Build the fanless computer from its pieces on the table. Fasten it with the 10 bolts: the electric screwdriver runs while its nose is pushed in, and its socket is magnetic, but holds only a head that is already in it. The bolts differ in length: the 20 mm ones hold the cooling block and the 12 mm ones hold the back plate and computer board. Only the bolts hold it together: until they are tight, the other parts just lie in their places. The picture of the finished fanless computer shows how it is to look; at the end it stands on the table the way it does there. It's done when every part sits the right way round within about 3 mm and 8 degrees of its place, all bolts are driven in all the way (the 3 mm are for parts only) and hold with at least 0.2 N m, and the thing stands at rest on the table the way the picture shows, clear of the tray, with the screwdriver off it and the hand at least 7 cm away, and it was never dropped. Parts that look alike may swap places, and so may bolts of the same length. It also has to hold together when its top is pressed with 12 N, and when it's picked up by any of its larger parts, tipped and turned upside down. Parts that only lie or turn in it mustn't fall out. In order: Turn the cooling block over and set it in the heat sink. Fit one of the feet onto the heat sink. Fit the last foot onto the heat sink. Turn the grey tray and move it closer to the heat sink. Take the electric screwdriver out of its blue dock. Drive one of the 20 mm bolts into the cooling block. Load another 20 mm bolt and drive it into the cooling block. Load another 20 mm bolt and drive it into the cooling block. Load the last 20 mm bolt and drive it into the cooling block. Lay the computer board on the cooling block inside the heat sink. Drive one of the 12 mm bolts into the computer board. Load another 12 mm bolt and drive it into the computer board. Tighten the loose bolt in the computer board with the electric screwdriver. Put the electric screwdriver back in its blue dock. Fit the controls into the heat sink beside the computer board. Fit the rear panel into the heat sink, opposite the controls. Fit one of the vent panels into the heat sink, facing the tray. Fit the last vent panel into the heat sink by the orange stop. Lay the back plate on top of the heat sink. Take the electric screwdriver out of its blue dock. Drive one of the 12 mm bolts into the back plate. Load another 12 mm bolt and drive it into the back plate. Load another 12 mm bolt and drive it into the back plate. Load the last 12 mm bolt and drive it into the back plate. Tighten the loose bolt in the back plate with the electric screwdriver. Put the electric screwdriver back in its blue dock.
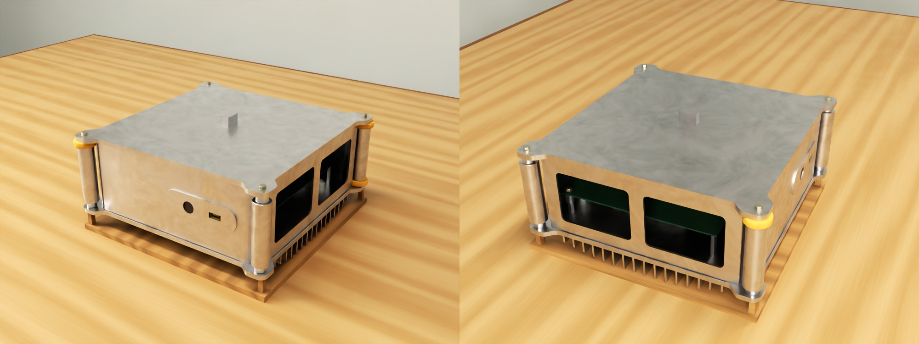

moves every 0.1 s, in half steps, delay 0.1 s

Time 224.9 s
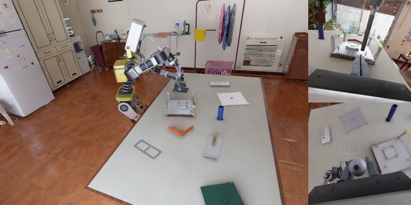C531 R547652625555582485473500404035e505597563 L544698626482506402402500518002e494682718

R500512500
R500508498
R500508498
R500510500
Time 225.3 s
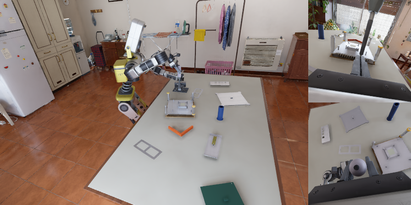C531 R548654626555582485474500404035e506598564 L544698626482506402402500518002e494682718

R500512500
R498514498
R498514498
R498512498
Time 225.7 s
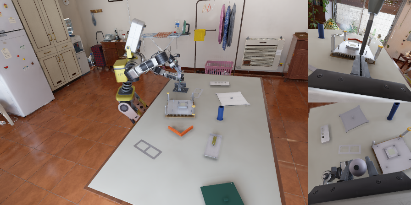C531 R548656626555582485474500404035e506598564 L544698626482507402402500518002e494682718

hold
R498506500
R498502502
R498500502 L500496500498500500506
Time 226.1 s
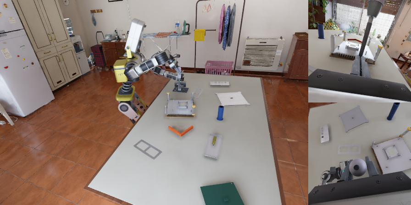C531 R548657626556582485474500404035e506599564 L544698626482507402402500518003e494682718

R500500502 L500496500
hold
hold
R498502502
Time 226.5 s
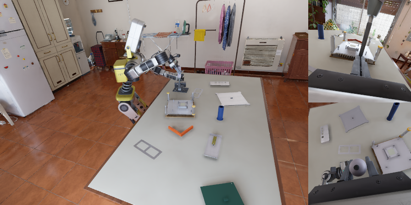C531 R548656626555582485473500404035e506598564 L544698626482506402402500518002e494682718

hold
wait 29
L500498498498500500515
L500498498498500500509
L498504500500500500496
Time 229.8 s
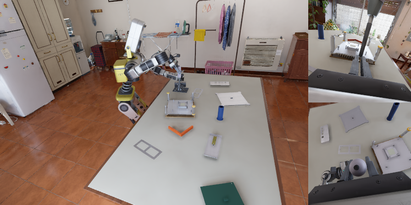C531 R548656626555582485474500404035e507598564 L544697626482505402402500518017e494682718

L500504502
hold
R500496498
R498494498 L500502502
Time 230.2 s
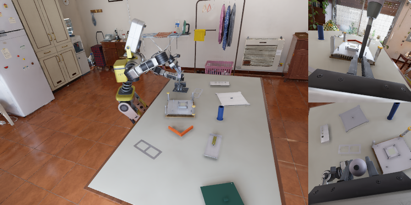C531 R548656626555582485473500404035e507599564 L544697626482505402402500519013e494682718

R498492500 L501502506
R500490500 L501502514502498500503
R500490498 L502504522
R501486488 L505502534502498504496
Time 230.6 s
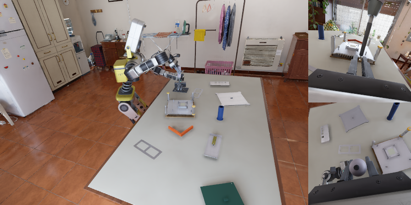C531 R547655626555582485473500404035e506598564 L544698628482506402402500518016e493682719

R503480470 L513498549507494507500
R505484445e477494452 L517492553520484518500
R505498423 L518490541535472533500
R508506409 L519490528542460542500
